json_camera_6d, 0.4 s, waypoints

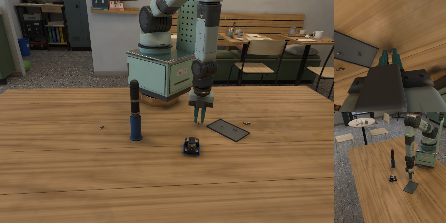R 132 32 1008, -2 87 50, -99 -10 13, 15. Camera 508, 3 -89 -45
{"arm": {"position": [0.132, 0.032, 1.008], "rotation": [-0.166, 0.489, -0.856, -0.986, -0.101, 0.133], "gripper": 0.015}}

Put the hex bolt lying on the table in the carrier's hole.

{"arm": {"position": [0.131, 0.020, 1.002], "rotation": [-0.154, 0.835, -0.529, -0.986, -0.097, 0.133], "gripper": 0.024}}
